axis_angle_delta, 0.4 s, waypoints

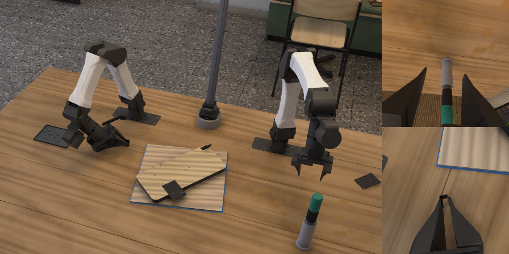R 260 -254 35, -29 51 -81, 87 50 0, 13. L 338 425 169, 35 4 -94, 4 100 6, 63. Camera 1355 363 1150, -73 -24 -64, -32 95 1

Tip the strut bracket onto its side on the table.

right position: -0.1 0.0 -1.1; rotation: -0.13 0.97 -0.21 0.3; gripper: 0.3
left position: -3.7 5.6 -1.6; rotation: 0.66 0.29 -0.69 12.1
